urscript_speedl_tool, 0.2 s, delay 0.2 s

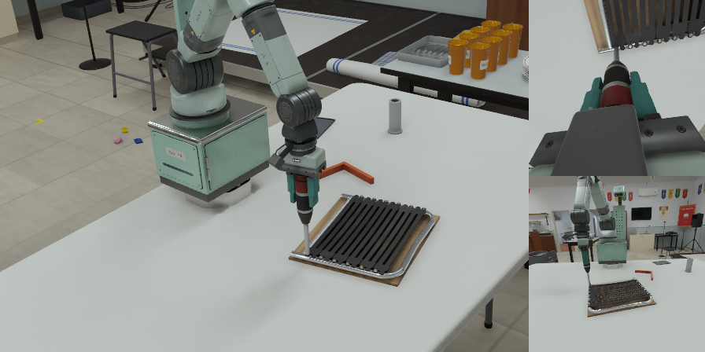R 25 827 1421, 0 100 0, 87 0 -49, 37. Camera 1006, -4 47 88, 100 8 0

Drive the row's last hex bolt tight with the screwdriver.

speedl(in_tool([0.000, 0.000, 0.000, 0.00, 0.00, 0.00]), a=5)
rq_move(254)
